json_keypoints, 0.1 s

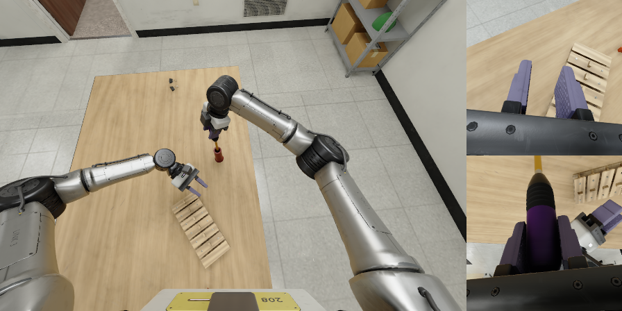R 523 81 1079, -17 30 -94, -86 -51 0, 31. L 330 125 970, -53 -73 -44, -81 59 0, 30. Base. Head 0 69. Camera 216 0 1613, 37 0 -93, 0 -100 0
{"right": {"points": [543.8, 45.1, 1192.0, 545.0, 94.1, 1079.5, 501.0, 67.8, 1079.3]}, "left": {"points": [393.0, 212.9, 1022.6, 309.4, 140.1, 970.4, 349.9, 110.8, 970.3]}, "base": [0.0, 0.0, 0.000], "head": [0.000, 1.196]}

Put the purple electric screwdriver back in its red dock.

{"right": {"points": [548.5, 49.0, 1187.1, 537.0, 90.5, 1074.6, 519.3, 80.3, 1074.6]}, "left": {"points": [393.3, 212.5, 1022.3, 309.3, 139.9, 970.3, 349.7, 110.4, 970.3]}, "base": [0.0, 0.1, 0.000]}
